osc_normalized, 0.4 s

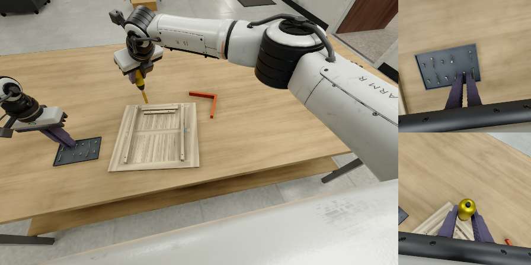R 684 98 164, 50 29 -81, 50 -87 0, 33. L 551 391 15, 2 0 -100, 4 100 0, 9. Base. Head -12 55. Camera 141 -15 537, 56 -12 -82, -21 -98 0

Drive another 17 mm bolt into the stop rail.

[-0.006, -0.011, -0.010, 0.000, 0.000, 0.000, 1.00, 0.000, 0.000, 0.000, 0.000, 0.004, 0.000, 0.96, 0.000, 0.000, 0.000, 0.000, 0.000]
